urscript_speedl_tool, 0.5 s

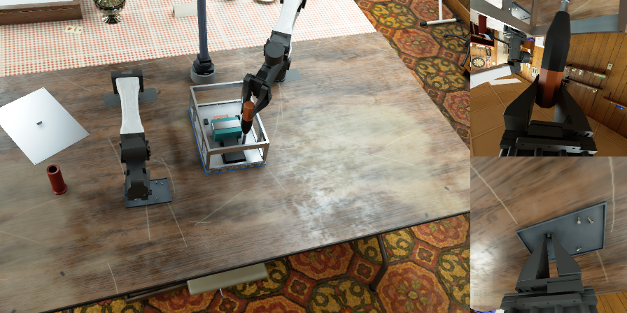R -194 1295 896, 0 100 0, 100 0 9, 12. L 140 1099 1065, -47 33 -82, 86 -1 -50, 34. Camera 2071, 7 78 63, 100 -9 0

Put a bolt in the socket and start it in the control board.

speedl(in_tool([0.000, 0.000, 0.000, 0.00, 0.00, 0.00]), a=5) # right
rq_move(214) # right
speedl(in_tool([0.009, 0.000, 0.003, -0.01, -0.01, 0.00]), a=5) # left
rq_move(174) # left
